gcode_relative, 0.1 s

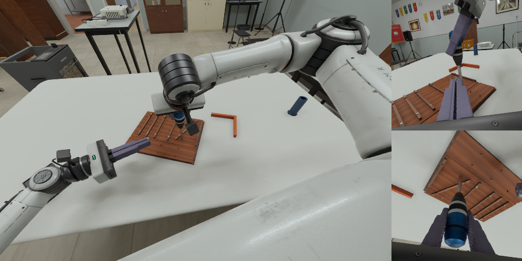R 495 -88 160, 54 -6 -84, 10 100 0, 37. L 457 49 105, 26 -96 -12, -97 -26 1, 2. Base. Head -20 50. Camera 142 -26 493, 60 -22 -77, -34 -94 0

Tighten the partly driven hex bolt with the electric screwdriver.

T1 G91 G1 X0.0 Y0.0 Z-0.8 A0.0 B0.0 C0.0 S27.4
T2 G91 G1 X0.0 Y0.0 Z0.0 A0.0 B0.0 C0.0 S0.1
